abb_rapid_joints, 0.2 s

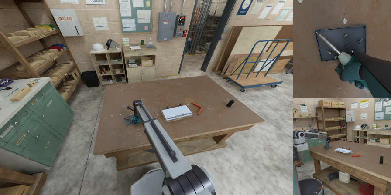R joints -11 75 191 11 -98 41, 576 180 20, -79 39 -47, 37 -31 -88, 0, tips 36 65 102, 19 31 73, 5 28 74, -8 26 68, -20 27 69. Torso joints 645. Base. Camera 37 156 872, 73 -13 -67, -18 -98 0
MoveAbsJ [-11.1,75.2,191.3,11.3,-98.0,40.9], vmax, fine, tool0;
g_MoveTo 0.0;
Set_thumb [35.7,65.3,102.0];
Set_index [19.0,31.4,73.5];
Set_middle [5.4,28.4,73.9];
Set_ring [-8.5,26.1,68.3];
Set_little [-19.8,27.3,68.6];
Set_torso [645.0];
Set_base [0.0,0.0,0.0];

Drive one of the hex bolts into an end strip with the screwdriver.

MoveAbsJ [-11.2,75.3,192.3,11.5,-97.9,41.6], vmax, fine, tool0;
Set_thumb [34.1,68.6,100.3];
Set_index [19.8,29.5,65.5];
Set_middle [5.4,28.7,73.4];
Set_ring [-8.6,27.0,60.3];
Set_little [-17.8,27.3,50.6];
Set_base [0.0,0.1,0.0];
